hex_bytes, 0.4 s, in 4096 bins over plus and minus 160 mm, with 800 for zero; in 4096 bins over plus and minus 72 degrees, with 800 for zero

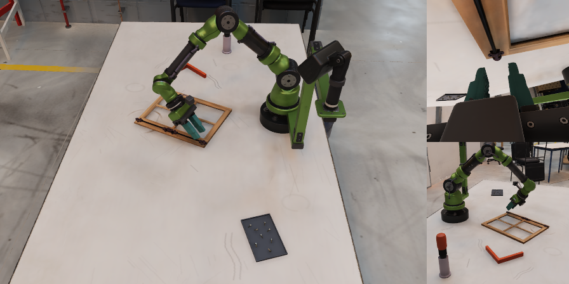R -60 987 1083, 57 77 -28, 46 -2 89, 30. Camera 1043, 0 69 72, 100 1 0

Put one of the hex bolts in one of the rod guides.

7F88007F5800800800AED
